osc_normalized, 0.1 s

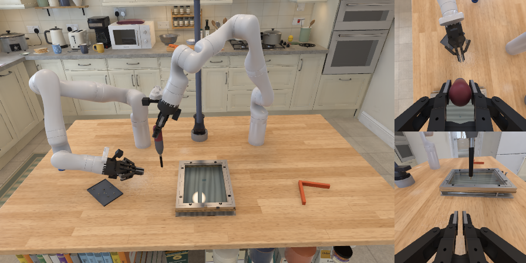R 400 -284 86, -15 92 -36, 99 14 -7, 8. L 413 -173 304, -3 -42 -91, -100 10 -1, 34. Camera 1246 -22 798, -86 1 -52, 2 100 -2

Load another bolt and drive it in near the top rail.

[0.014, -0.108, 0.005, -0.187, 0.013, -0.059, 0.79, 0.098, 0.078, -0.019, -0.001, 0.004, -0.058, 0.99]
